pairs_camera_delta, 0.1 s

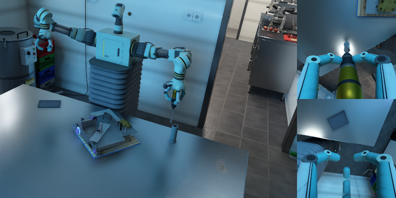R -694 -333 1958, -11 88 46, -75 -38 54, 36, tips 0 -26 133, 23 13 133, -22 13 133. L 146 19 1620, -13 88 46, -90 -30 32, 28, tips 0 24 132, 16 -10 132, -22 -9 132. Base. Camera 1025, 11 -88 -46

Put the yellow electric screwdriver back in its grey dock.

R: position x=+0 y=+0 z=+0 grip=+1 index index_x=+1 index_y=+0 index_z=+0 middle middle_x=+0 middle_y=+0 middle_z=+0 | L: position x=+32 y=+2 z=+27 rotation rx=+1.4 ry=-3.3 rz=-0.9 grip=-15 thumb thumb_x=+0 thumb_y=-17 thumb_z=-11 index index_x=-21 index_y=+11 index_z=-18 middle middle_x=+24 middle_y=+13 middle_z=-19 | base forward=+0 left=+0 turn_left=+0.0
